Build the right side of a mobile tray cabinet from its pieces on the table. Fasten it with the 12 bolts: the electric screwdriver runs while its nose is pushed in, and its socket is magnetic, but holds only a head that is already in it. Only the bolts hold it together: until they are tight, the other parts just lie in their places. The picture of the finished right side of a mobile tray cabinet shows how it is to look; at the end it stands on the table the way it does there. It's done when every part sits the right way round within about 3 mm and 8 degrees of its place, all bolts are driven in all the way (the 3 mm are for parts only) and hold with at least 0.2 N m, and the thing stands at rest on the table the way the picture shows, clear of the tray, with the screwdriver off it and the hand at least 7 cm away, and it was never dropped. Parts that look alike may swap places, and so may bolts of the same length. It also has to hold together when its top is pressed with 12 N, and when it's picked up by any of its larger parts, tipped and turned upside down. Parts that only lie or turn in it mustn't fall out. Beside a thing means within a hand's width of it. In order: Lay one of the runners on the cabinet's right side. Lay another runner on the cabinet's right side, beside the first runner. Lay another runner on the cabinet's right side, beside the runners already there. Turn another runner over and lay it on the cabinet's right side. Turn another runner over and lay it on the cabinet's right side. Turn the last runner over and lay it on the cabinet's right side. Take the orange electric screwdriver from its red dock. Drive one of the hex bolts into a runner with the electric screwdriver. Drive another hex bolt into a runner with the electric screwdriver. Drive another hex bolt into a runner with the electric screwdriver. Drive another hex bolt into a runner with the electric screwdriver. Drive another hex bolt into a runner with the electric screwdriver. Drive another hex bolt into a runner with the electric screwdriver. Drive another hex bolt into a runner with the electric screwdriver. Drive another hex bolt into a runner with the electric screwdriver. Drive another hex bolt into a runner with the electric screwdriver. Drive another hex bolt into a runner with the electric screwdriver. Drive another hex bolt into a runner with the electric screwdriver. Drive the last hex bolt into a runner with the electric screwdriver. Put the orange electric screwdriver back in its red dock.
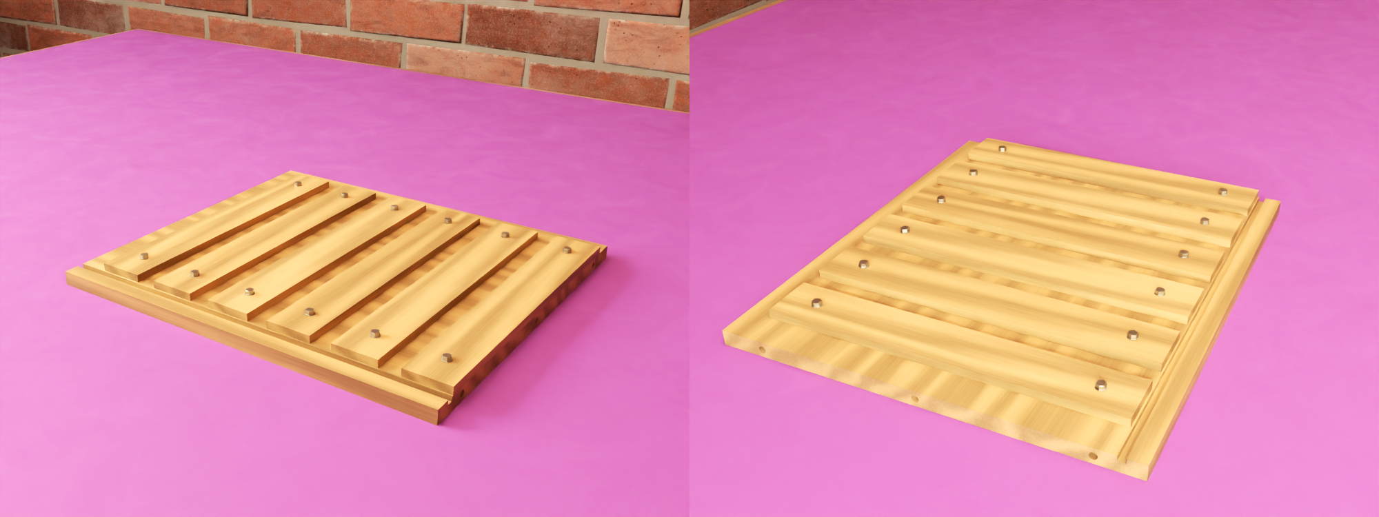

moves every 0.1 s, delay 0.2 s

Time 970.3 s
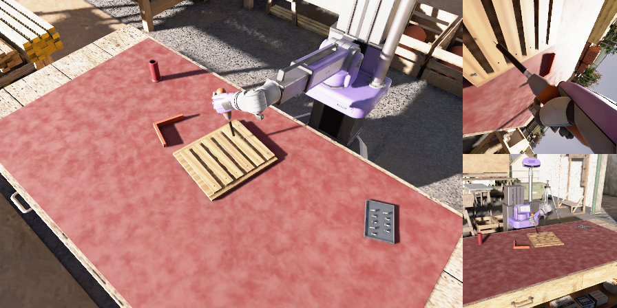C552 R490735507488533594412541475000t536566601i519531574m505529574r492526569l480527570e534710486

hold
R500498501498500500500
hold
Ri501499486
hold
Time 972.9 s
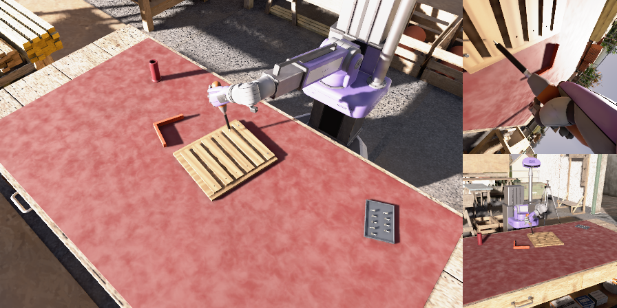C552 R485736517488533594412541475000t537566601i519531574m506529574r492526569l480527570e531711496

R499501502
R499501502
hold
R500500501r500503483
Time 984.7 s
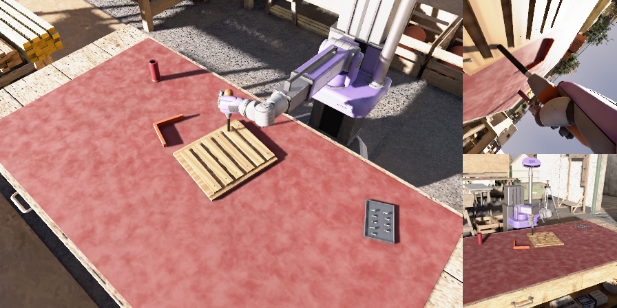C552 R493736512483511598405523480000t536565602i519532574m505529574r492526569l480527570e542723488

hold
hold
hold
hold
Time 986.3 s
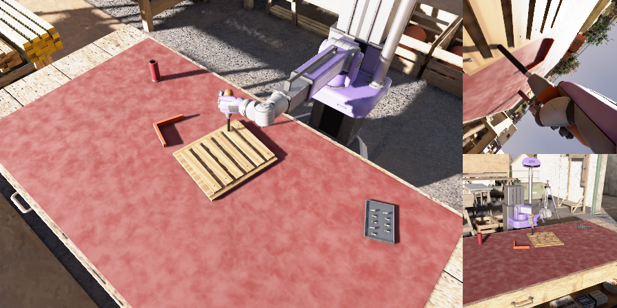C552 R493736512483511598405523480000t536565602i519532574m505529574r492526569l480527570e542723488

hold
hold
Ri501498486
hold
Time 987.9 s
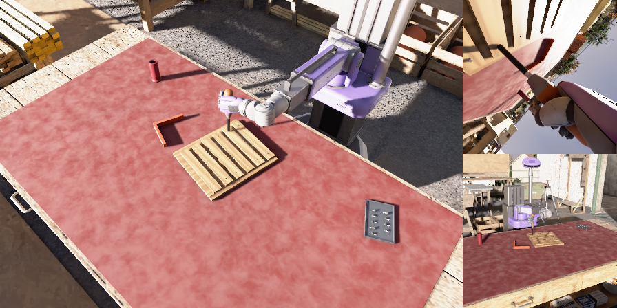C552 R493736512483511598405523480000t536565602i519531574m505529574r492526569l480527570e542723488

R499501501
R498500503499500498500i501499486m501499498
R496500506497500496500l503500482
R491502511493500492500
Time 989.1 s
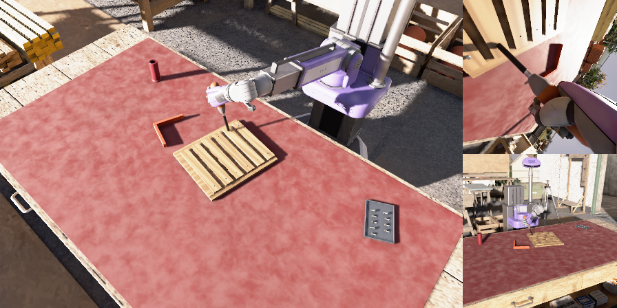C552 R484743521491542590414543471000t536565602i519531574m506529574r492526569l480527570e529712501

R499492503497499497500m500500498
R501490497499498499500
R506490489500495499500
R515489476500490500500
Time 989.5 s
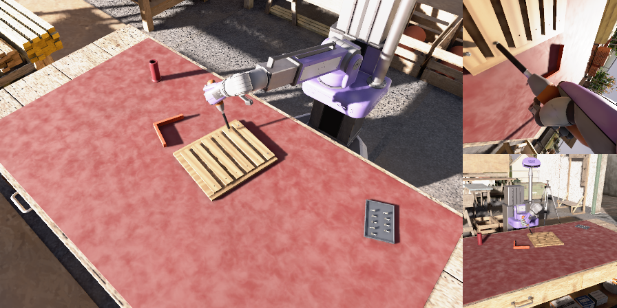C552 R482741522492547588417546468000t536565602i519531574m505529574r492526569l480527570e525708504

R524489466500486499500
R530490460500484500500
R533493457500483499500
R535495454500482499500
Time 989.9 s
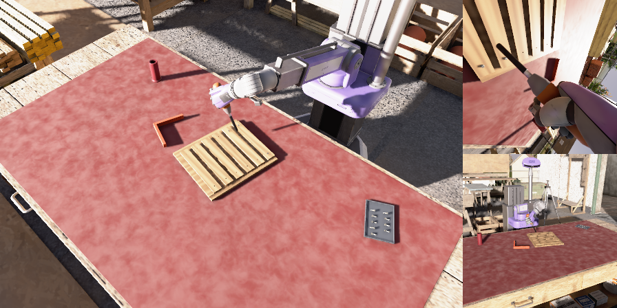C552 R490738510478546586424547455000t536565602i519531574m505529574r492526569l480527570e536705498

R535497452500482499500
R534497452500483500500
R535496452500483500500
R536496454500484500500
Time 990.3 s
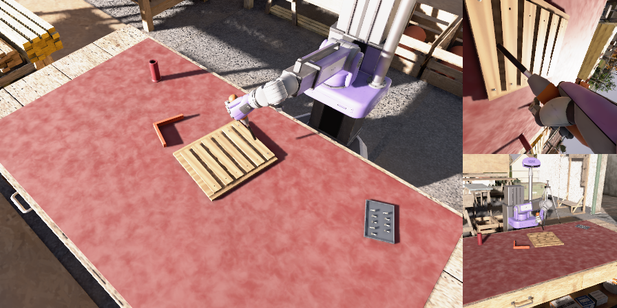C552 R501737494460545580435548441000t536565602i519531574m505529574r492526569l480527570e549705491

R538496455500484500500
R539496454500484500500
R539496454500484499500m501500498
R537497455500484499500
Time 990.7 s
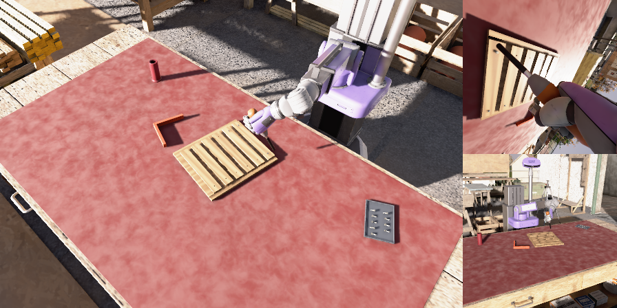C552 R516735475443543570450549429000t536565602i519531574m505529574r492526569l480527570e564704482

R536498457500484500500i501500486
R536498458500485500500
R539497458500485500500
R539498458500485500500r499503482
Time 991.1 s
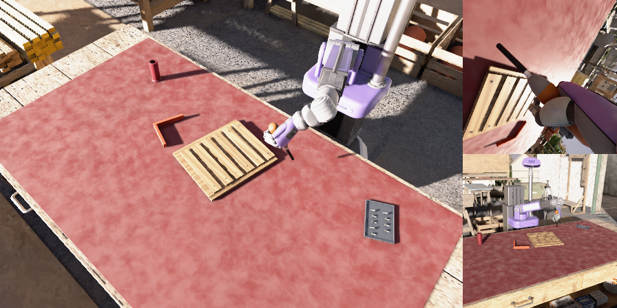C552 R532735454427542555468550419000t536565602i519531573m506529574r492526569l480527570e582704472

R538500459500485500500m500500498
R537501461500485500500
R537500463499485500500
R539499464499485500500m499500499l502500482
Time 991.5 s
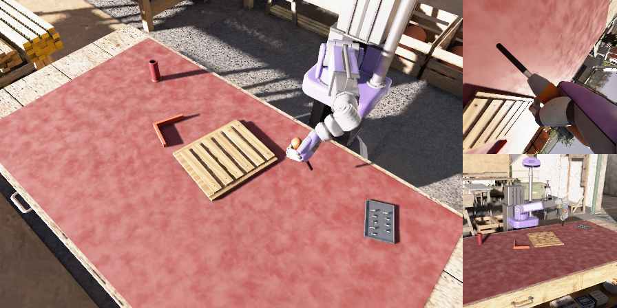C552 R547735437417540540484550415000t536565602i519531573m506529574r491526569l480527570e595704464

R541499463499486501500
R541499461500486501500r500503482
R542499459500486501500l503500482
R542499460500486500500
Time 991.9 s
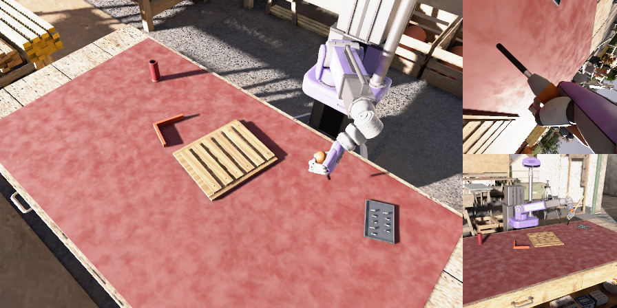C552 R563735422411538523499550414000t536565602i519531573m505529574r491526569l479527570e608705457

R543499462499486500500
R544499463499486501500
R544499464499486501500
R544499464500486501500m501500498
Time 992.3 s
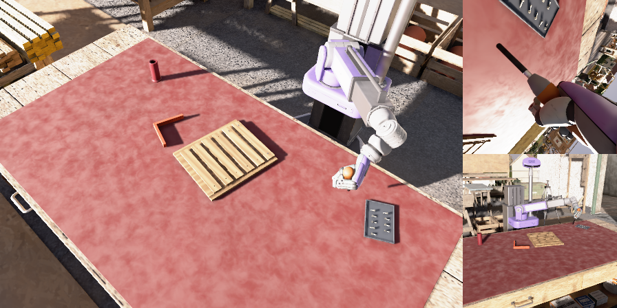C552 R580735405407536506514551415000t536565602i519531573m505529574r492526569l480527570e620705449

R544500463500485500500
R544501464499486500500
R543501465499486501500
R544502468499486501500
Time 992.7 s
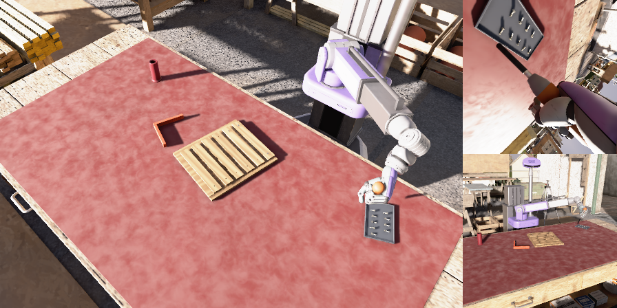C552 R598736390407534489529551419000t536565602i519531573m506529574r492526569l480527570e633706441

R544504470499486501500
R542506473499487501500l504500481
R535507477499489501500
R524508484499492500500i502499487
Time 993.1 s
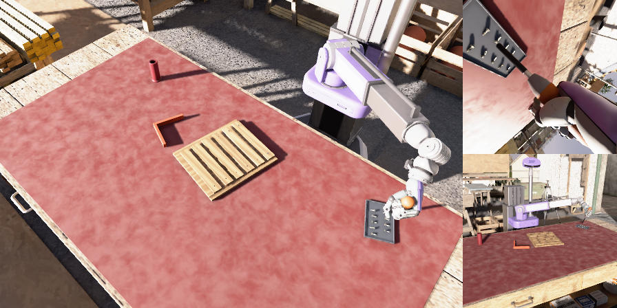C552 R616737378409532472541552425000t536565602i519531573m506529574r492526569l480527570e644709435

R513507490500495499500m499500498
R505504496l503500482
R501500499500499499500
hold
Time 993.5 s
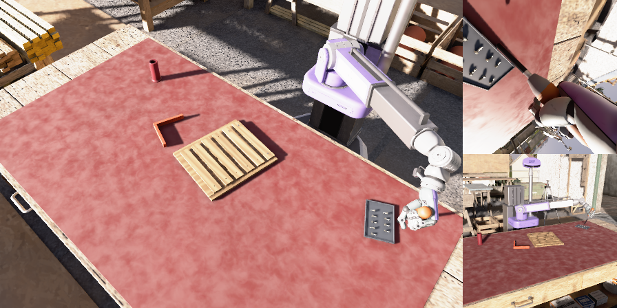C552 R622740372411531465546552428000t537565602i519531574m505529574r492526569l480527570e648711433

hold
Ri501500486
R500498501501500499500
Rm501500499
hold
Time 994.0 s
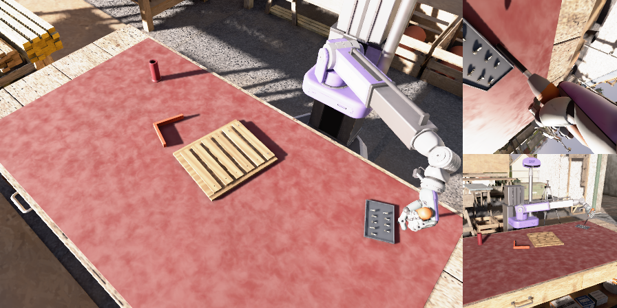C552 R623741372412531465547551428000t537565602i519531573m505529574r492526569l480527570e648712433

hold
hold
Ri500500487l502500482
hold
hold
Rl503500482
hold
Rm499499498
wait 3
Rt497506497
Ri501499486
R499498502
R499497503499500500500m501500498
R498495503497500501500
R497493505494501503500
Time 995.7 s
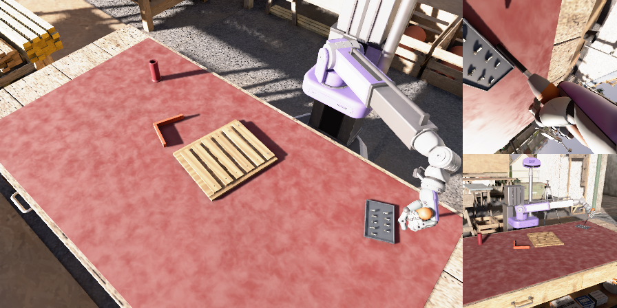C552 R623741372412531465547552429000t536565602i519531574m505528574r492526569l480527570e648711432

R494491507491501505500
R493490509488501507500
R493489511486502508500
R494490512486502509500m500501499l504500481
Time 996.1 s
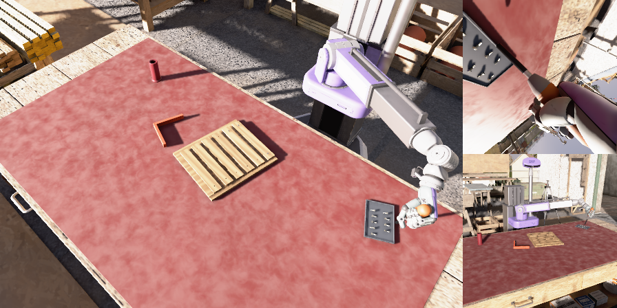C552 R621739373410525463544548424000t536565602i519531574m506528574r492526569l480527570e648713436

R495491512486501509500
R497494509488501508500
R498495507491501505500
R499498504495501503500i502499487l503500482
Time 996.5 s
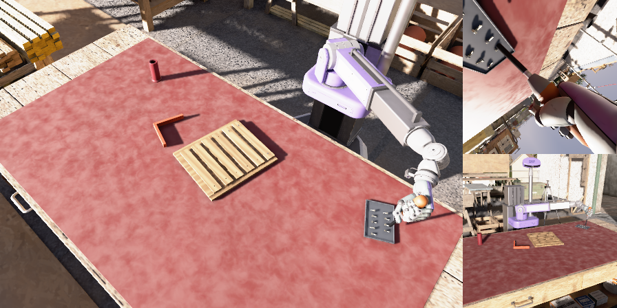C552 R618735377408507462538538415000t536565602i519531573m506529574r492526569l480527570e649720443

R499500502
R499501500
R498500501t498506496
R498499501m499500498
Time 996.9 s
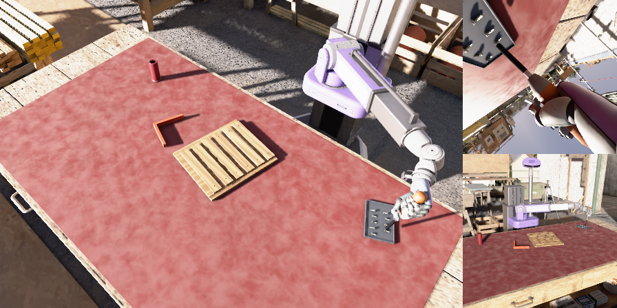C552 R618734379407499463535532412000t536565602i519531574m506529574r492526569l480527570e649724446

hold
hold
Ri501500486m500499498
Rt498505497
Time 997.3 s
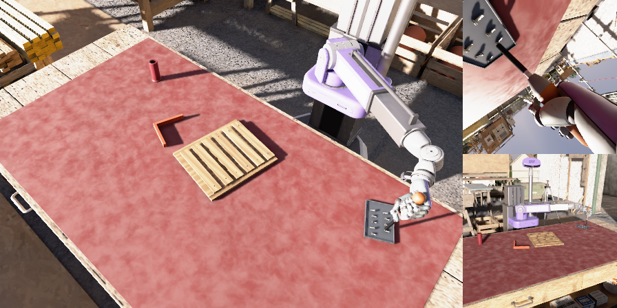C552 R618734379407499463535532412000t537565602i519531573m505529574r492526569l480527570e649725446

Rl502500482
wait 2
R500499501l503500482
R500500500m501500499
R499501500i500500487
R499501500
hold
R499500500
R499500500
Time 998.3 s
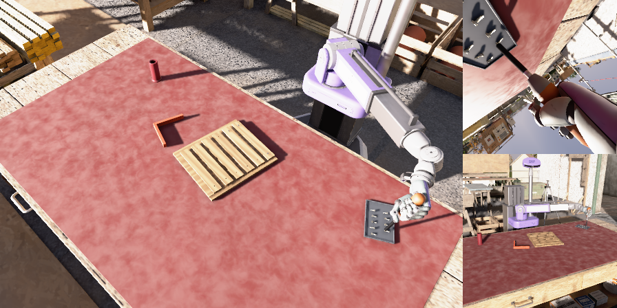C552 R617735378407499463535532412000t537565602i519532573m506529574r492526569l480527570e649725445

R499500501m500500498
R500500501
hold
hold
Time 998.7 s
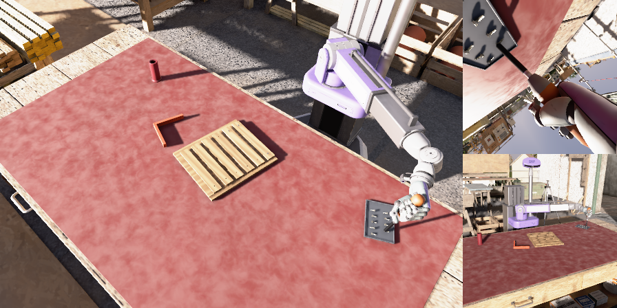C552 R617736378407499463535532412000t537565602i519532573m506529574r492526569l480527570e649726445

Ri501499487
hold
Rm499500498
hold
Rl504500481
Rr500503483
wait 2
R500499502m501500499l503500482
R500499502500499499500
R501498501500497499500
R501499499500497500500
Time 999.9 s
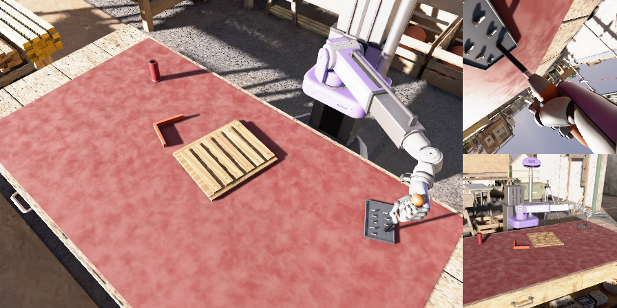C552 R617736378407499463535532412000t537565602i519531574m505529574r492526569l480527570e649726445

R501499497500501500500
R499499496500505500500
R499499494500508499500
R498498494500509499500t497505498
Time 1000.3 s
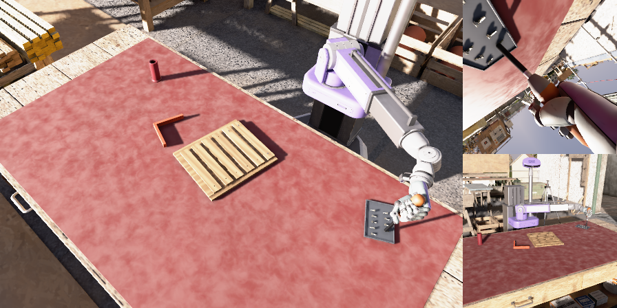C552 R618736377408499462536532412000t537565602i519531574m506529574r492526569l480527570e649726444

R499499495500509500500
R498499495499509500500
R499499495499509500500l502500482
R499498495500509500500m499500498
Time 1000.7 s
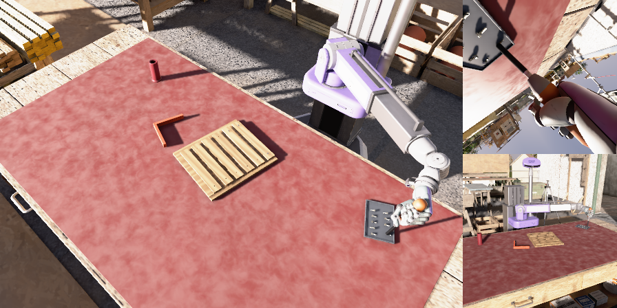C552 R617736375404499473525533409000t536565602i519531574m506529574r492526569l480527570e653726437

R499499495500509500500
R499499496500508499500l503500482
R498499497500507499500t498505496
R498498498499506500500
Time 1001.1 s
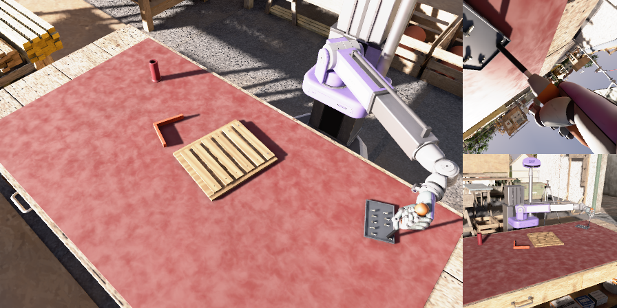C552 R617736374401499483515532407000t536565603i519531574m505529574r492526569l479527570e655726432

R498498498499506500500
R499499499500506500500t498505497m501500498
R500499500500506500500
R501498500499506500500
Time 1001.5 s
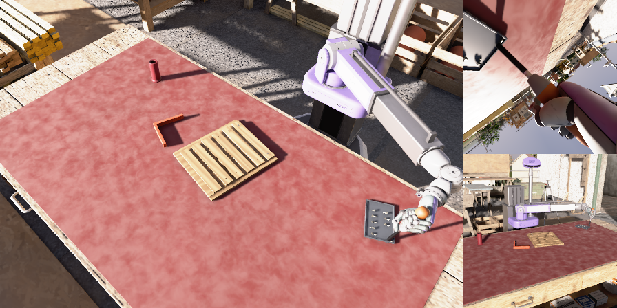C552 R616736373400499492507532406000t536565601i519531574m505529574r492526569l480527570e657726427

R502498500
R502499500499501499500
R502499500
hold
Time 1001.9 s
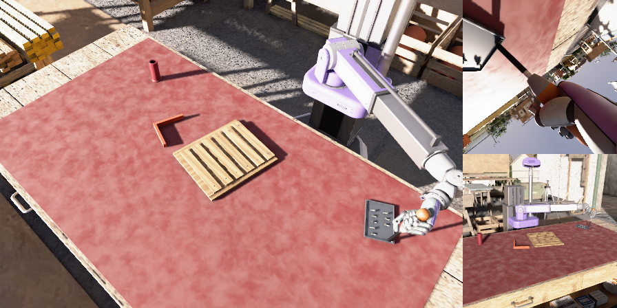C552 R616736373400498499500533405000t536565601i519531573m506529574r492526569l480527570e660726423

hold
hold
Rl504500482
hold
Rt498506497
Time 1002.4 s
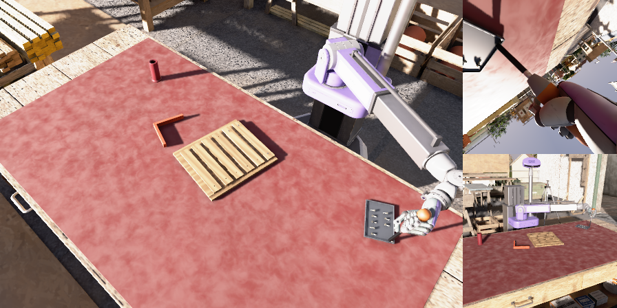C552 R617736372400498499501533406000t536565601i519531574m506529574r492526569l480527570e660726423

Rl503500482
Rm499501498
hold
R500498501
R499498503r500503482
R498497504i502499486m500500498
R498496503
R496495502499501498500
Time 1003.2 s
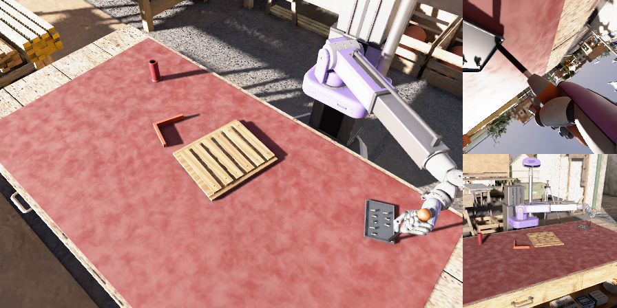C552 R617736373400498499501533406000t536565602i519531574m505529574r492526569l480527570e660726423

R493495503499503495500m501499499
R488495505498505491500
R484497506497507487500i501499487
R481499507496509484500
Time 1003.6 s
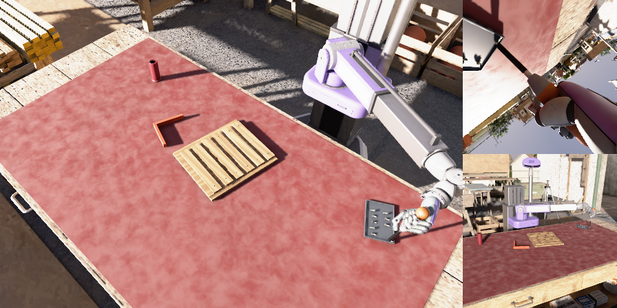C552 R615735374400502501499531405000t537565602i519531573m506529574r492526569l480527570e658723423

R481503508497511483500m500500498
R482505509497511482500
R484506508497511483500l502500482
R485505508496511483500
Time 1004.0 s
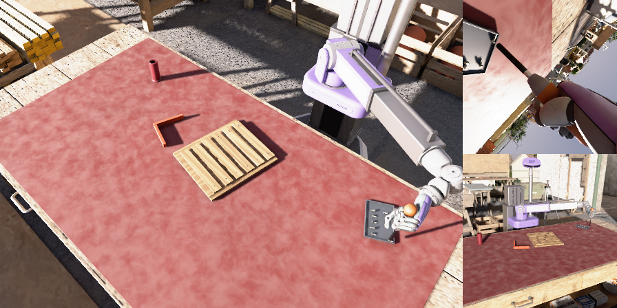C552 R608737376403522513494528404000t537565602i519531574m506529574r492526569l480527570e650716420

R488507508497511483500i500500487r499503482
R489508508497511483500l503500482
R491510508497511483500
R492511509497512483500
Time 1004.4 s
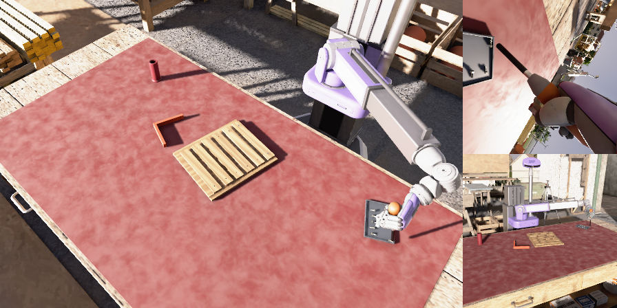C552 R603741380414544525486527405000t536565602i519532574m506529574r492526569l480527570e643712418

R493512510498512484500
R495512509498512484500
R497513509498512484500m499500498
R497513510498513483500
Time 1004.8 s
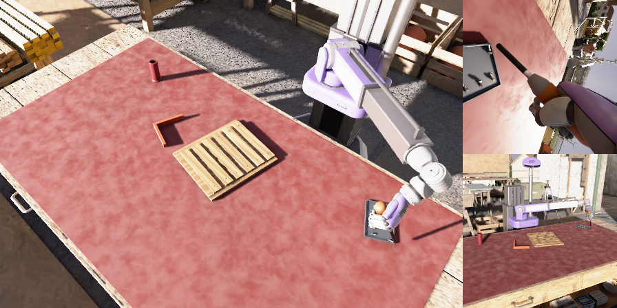C552 R600747383428560535478528407000t536565602i519532574m506529574r491526569l480527570e637710416

R498515510499513484500
R499515510499513484500
R500514511499513484500r500503482
R501511512499512485500
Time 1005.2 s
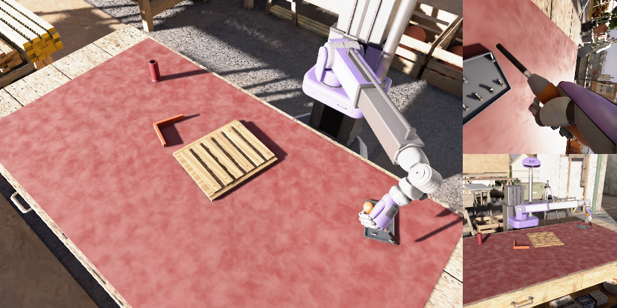C552 R600754387451575545467533411000t536565602i519532574m505529574r491526569l480527570e627710415

R502510511500510487500i501499486m501500498
R502508508500508489500
R501504505500506492500
R500500503
